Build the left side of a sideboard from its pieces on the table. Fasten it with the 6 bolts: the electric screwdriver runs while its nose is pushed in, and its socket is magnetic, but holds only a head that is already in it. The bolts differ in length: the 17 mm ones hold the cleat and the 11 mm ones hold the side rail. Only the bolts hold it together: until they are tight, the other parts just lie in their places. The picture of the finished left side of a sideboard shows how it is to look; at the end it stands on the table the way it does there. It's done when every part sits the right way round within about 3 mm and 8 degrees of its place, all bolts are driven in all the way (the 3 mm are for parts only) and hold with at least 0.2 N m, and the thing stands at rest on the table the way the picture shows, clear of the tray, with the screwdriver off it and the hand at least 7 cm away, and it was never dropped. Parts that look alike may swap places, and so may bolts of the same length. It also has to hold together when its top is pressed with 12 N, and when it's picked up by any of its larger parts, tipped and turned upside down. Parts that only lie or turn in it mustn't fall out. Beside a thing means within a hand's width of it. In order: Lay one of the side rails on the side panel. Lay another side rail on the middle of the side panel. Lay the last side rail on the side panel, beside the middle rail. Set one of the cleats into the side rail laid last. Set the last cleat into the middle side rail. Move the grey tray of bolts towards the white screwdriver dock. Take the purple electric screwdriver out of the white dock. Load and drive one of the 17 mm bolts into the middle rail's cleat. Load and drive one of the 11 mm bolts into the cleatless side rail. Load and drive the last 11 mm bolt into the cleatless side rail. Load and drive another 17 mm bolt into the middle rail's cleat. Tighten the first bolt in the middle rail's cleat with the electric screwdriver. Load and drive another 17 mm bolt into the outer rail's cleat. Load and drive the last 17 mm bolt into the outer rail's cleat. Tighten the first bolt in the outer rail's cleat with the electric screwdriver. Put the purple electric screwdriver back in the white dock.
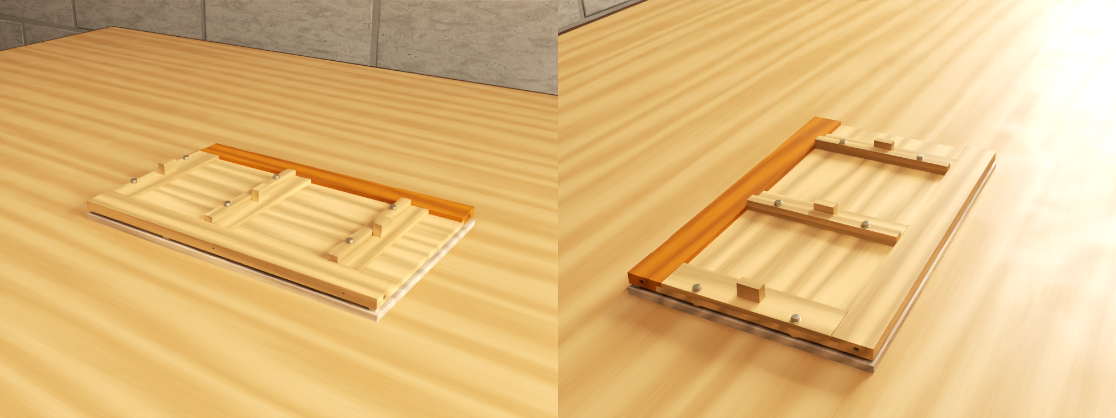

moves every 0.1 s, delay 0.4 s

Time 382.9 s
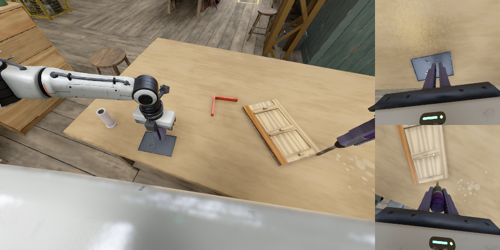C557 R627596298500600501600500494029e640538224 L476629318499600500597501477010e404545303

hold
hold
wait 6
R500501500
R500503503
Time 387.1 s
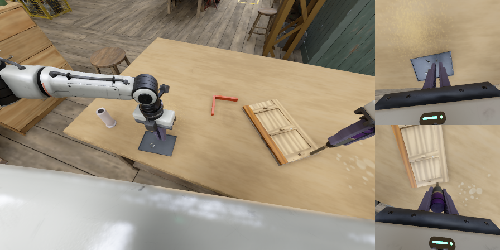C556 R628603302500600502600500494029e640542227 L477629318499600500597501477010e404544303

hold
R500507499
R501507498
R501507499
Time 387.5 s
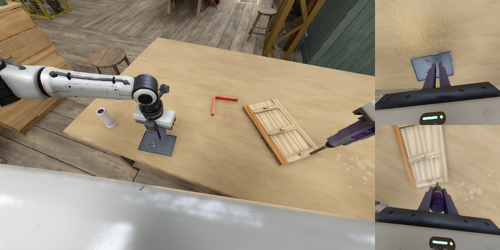C556 R628603302500600502600500494029e640543227 L477629318499600500597501477010e404545303

R501508500
hold
R501507501
R500507501
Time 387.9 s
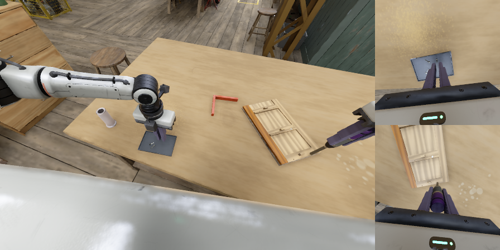C556 R628603301500600502600500494029e640542227 L477629318499600500597501477010e404545303

hold
R499508501
R499507500
hold
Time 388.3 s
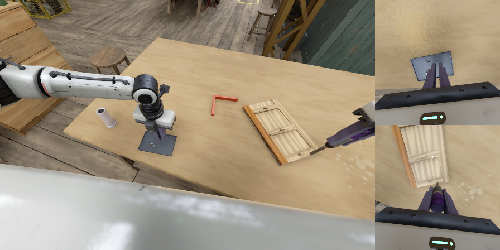C556 R628603302500600501600500494029e640543228 L477629318499600500597501477010e404545303

R499507499
R499508498
R500508499
hold
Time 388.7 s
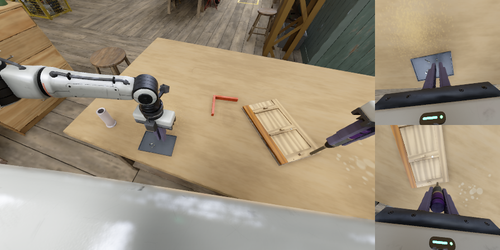C556 R627604302501600501600499494029e640543228 L477629318499600500597501477010e404545303

R501507500
hold
R500508500
hold
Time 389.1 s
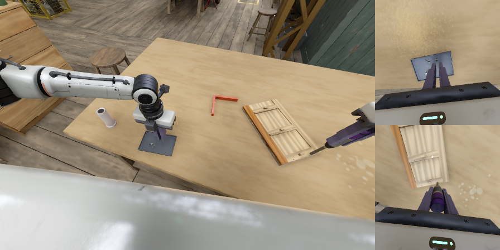C556 R628604302501600502600499494029e640542227 L477629318499600500597501477010e404545303

hold
hold
hold
hold
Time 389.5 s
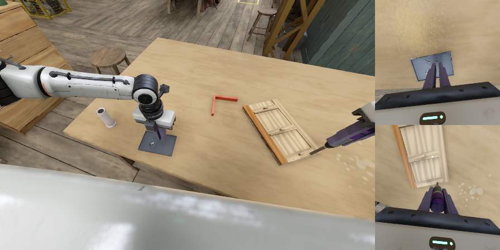C556 R628604302500600502600500494029e640543227 L477629318499600500597501477010e404545303

hold
hold
hold
hold
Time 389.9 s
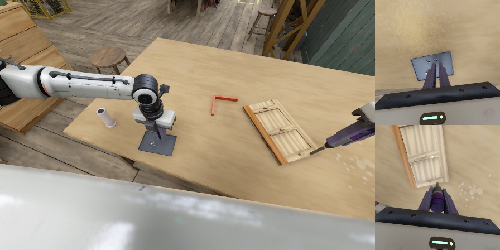C556 R628604302500600502600500494029e640543227 L477629318499600500597501477010e404544303

R500508500
hold
hold
hold
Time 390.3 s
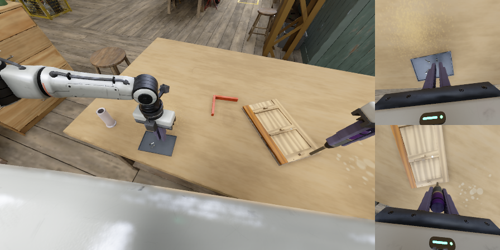C556 R628604302500600502600500494029e640543227 L477629318499600500597501477010e404544303

hold
hold
hold
hold
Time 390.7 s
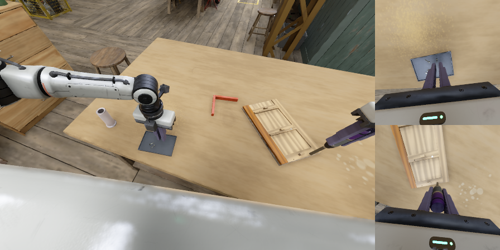C556 R628604302500600502600500494029e640543227 L477629318499600500597501477010e404544303

R500508500
hold
hold
hold
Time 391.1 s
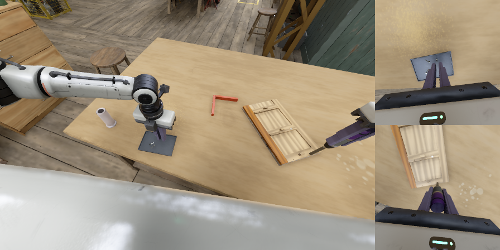C556 R628604302500600502600500494029e640543227 L477629318499600500597501477010e404544303

hold
hold
hold
hold
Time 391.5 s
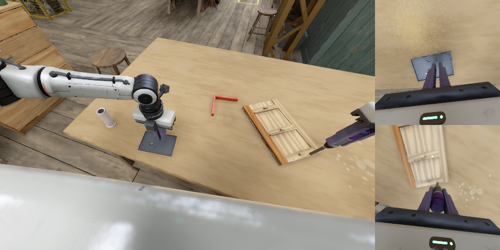C556 R628604302500600502600500495030e640543227 L477629318499600500597501477010e404544303

hold
hold
hold
hold
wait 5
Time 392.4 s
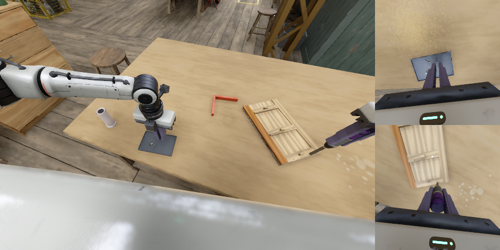C556 R628604302500600502600500494030e640543227 L477629318499600500597501477010e404544303

Re497518500
hold
R500506499
R500503500
R501501500499500501500
